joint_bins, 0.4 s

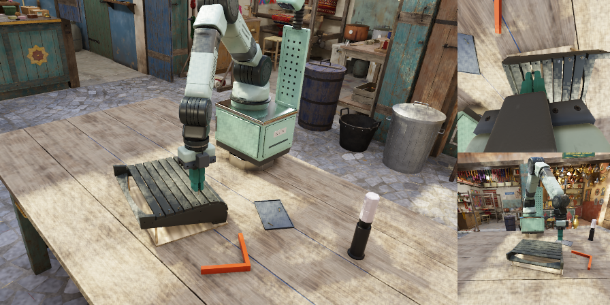R joints -16 44 13 100 -12 36 -42, 457 193 160, 1 4 -100, 97 -23 0, 6. Camera 998 838 713, -63 -62 -47, -71 70 5

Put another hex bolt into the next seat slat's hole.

150 135 139 124 143 109 121 9
